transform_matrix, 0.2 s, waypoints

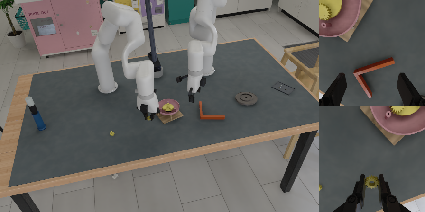R 507 -135 106, -10 3 -99, 50 87 -2, 23. L 422 136 113, 0 0 -100, -79 61 0, 87. Camera 1552 -257 1082, -74 13 -66, 22 97 -6
right matrix: -0.860 0.500 -0.098 0.507 0.500 0.866 0.029 -0.135 0.099 -0.024 -0.995 0.106; gripper: 0.023
left matrix: -0.610 -0.792 0.005 0.422 -0.792 0.610 0.002 0.136 -0.004 -0.003 -1.000 0.113; gripper: 0.087

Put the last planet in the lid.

right matrix: -0.886 0.445 -0.131 0.474 0.445 0.895 0.036 -0.097 0.134 -0.027 -0.991 0.111; gripper: 0.000
left matrix: -0.568 -0.823 -0.003 0.421 -0.823 0.568 0.005 0.189 -0.002 0.006 -1.000 0.108
